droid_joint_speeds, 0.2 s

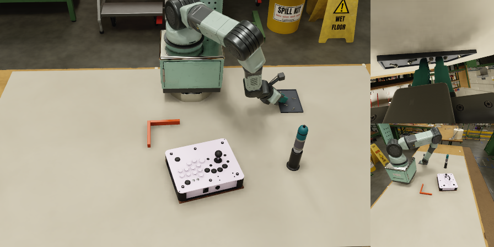R joints -28 74 27 124 129 34 -36, 102 391 21, -37 70 -61, -88 -47 0, 12. Camera 1419 -57 1168, -71 2 -70, 2 100 0

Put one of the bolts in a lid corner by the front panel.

[0.00, 0.00, 0.00, 0.00, 0.00, 0.00, 0.00, 1.00]
